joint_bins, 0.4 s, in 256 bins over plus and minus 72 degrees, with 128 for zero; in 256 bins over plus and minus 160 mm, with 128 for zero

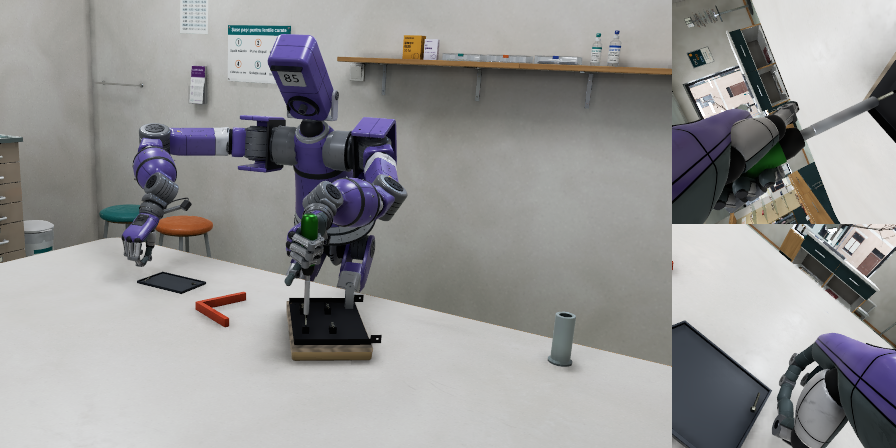R joints 127 63 -112 105 48 -47 66, 588 -281 794, 6 0 -100, 100 -4 6, 0, tips 18 40 106, 22 50 108, 6 45 63, -10 44 55. L joints 106 25 -55 51 14 -41 -34, 839 309 945, 59 73 -33, -75 65 10, 0, tips 66 -95 79, 21 -31 72, 5 -28 60, -10 -25 54. Torso joints 312. Base. Camera 2004 725 1324, -92 -31 -23, -33 94 4

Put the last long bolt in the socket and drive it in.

128 128 128 128 128 128 128 0 128 128 128 128 128 128 128 128 128 128 128 128 127 128 128 128 127 129 129 0 128 128 128 128 128 128 128 128 128 128 128 128 128 128 128 128
